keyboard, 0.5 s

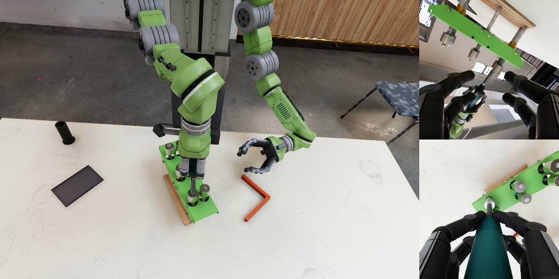R -4 528 369, -1 100 -1, 6 1 100, 7, tips 18 -11 146, 18 12 145, -18 12 145, -18 -12 145. L 170 675 509, -88 0 -48, 42 50 -76, 42, tips 18 29 147, 18 -29 147, -18 -29 146, -18 29 147. Base. Camera 1591, 5 75 66, 100 -7 0

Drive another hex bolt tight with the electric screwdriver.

R> d2 f1 s1 x7 L> x1
